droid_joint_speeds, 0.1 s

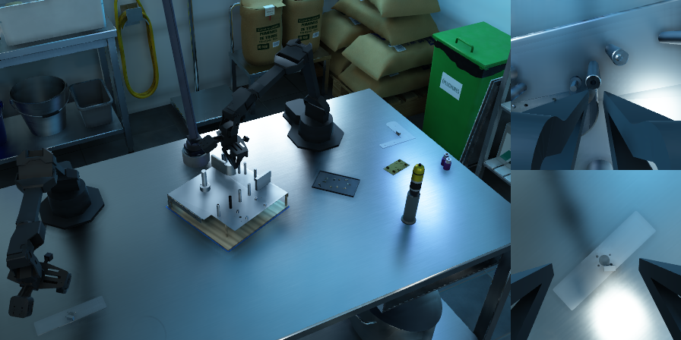R joints -17 38 53 8 109 21, 510 -577 129, -29 23 -93, 60 80 1, 66. L joints 69 18 88 -1 74 -16, 220 59 108, 1 0 -100, 100 8 1, 11. Camera 1635 -504 1308, -71 32 -63, 42 91 -1

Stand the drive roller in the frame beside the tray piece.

[0.00, 0.00, 0.00, 0.00, 0.00, 0.00, 0.00, 0.00, 0.00, -0.01, 0.00, 0.05, 0.00, 0.83]
